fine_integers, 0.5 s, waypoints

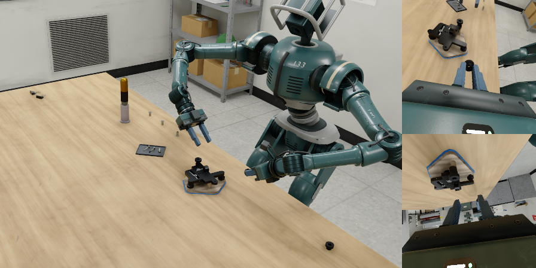R 458 -64 131, 0 80 -60, -100 0 0, 40. L 424 168 107, 0 -81 -58, -100 0 0, 16. Base. Camera 1401 1041 948, -57 -67 -48, -78 62 6
45828,-6354,13112,-16648,16661,8355,4043,42352,16761,10672,16527,-16498,8447,1556,0,0,0

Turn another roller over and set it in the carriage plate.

44851,-6556,14199,-14002,13990,10726,4543,43412,7222,13345,13882,-13814,10856,892,45,54,0
